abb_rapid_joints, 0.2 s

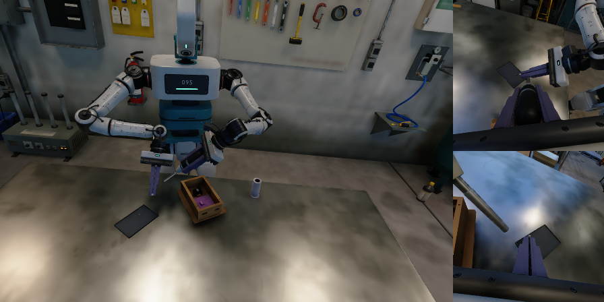R joints 63 39 -92 121 15 -91 -96, 510 -161 103, 72 -14 -68, -3 -98 17, 2. L joints 68 19 -53 73 97 -85 -33, 519 -29 240, -14 -69 -71, -96 -7 26, 34. Torso joints 365. Base. Camera 1312 -71 855, -80 20 -56, 19 98 9
T_ROB_R: MoveAbsJ [63.5,38.7,-92.4,121.3,15.4,-90.5,-96.1], vmax, fine, tool0;
T_ROB_R: g_MoveTo 1.6;
T_ROB_L: MoveAbsJ [68.1,18.9,-52.5,73.2,97.5,-85.0,-32.5], vmax, fine, tool0;
T_ROB_L: g_MoveTo 34.1;
Set_torso [365.4];
Set_base [0.0,0.0,0.0];

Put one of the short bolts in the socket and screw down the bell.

T_ROB_R: MoveAbsJ [65.7,36.8,-99.8,124.4,7.6,-94.9,-103.6], vmax, fine, tool0;
T_ROB_R: g_MoveTo 0.0;
T_ROB_L: MoveAbsJ [68.2,19.0,-52.5,73.3,97.5,-85.1,-32.4], vmax, fine, tool0;
T_ROB_L: g_MoveTo 24.2;
